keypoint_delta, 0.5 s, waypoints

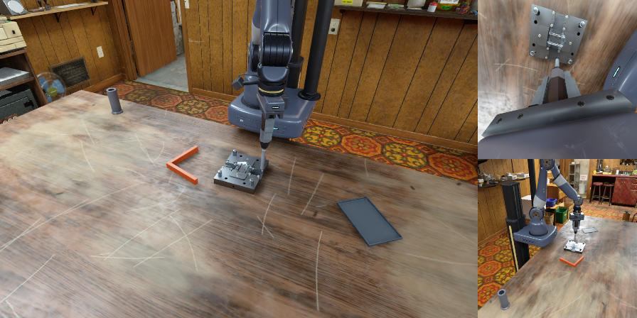R 84 399 660, -1 100 2, -15 -2 99, 29. Base. Camera 1318, 1 60 80, 100 -2 0

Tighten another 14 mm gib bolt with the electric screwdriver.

R498506501499500525508501468 B500500500
